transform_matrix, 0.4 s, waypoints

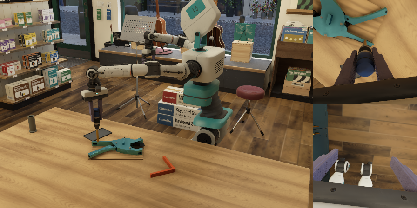R 485 -65 253, 0 0 -100, -1 -100 0, 128. L 391 678 177, -1 0 -100, 48 88 0, 35. Base. Camera -594 1847 868, 43 -82 -37, -88 -47 1
right matrix: 1.000 -0.007 0.000 0.485 -0.007 -1.000 0.003 -0.065 0.000 -0.003 -1.000 0.253; gripper: 0.128
left matrix: -0.877 0.480 -0.007 0.391 0.480 0.877 0.003 0.678 0.008 -0.001 -1.000 0.177; gripper: 0.035
base: 0.000 0.000 0.000

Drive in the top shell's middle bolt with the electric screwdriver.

right matrix: 1.000 -0.020 -0.001 0.485 -0.020 -1.000 0.004 -0.064 -0.001 -0.004 -1.000 0.253
left matrix: -0.874 0.487 -0.006 0.390 0.487 0.874 -0.003 0.678 0.004 -0.005 -1.000 0.175; gripper: 0.025
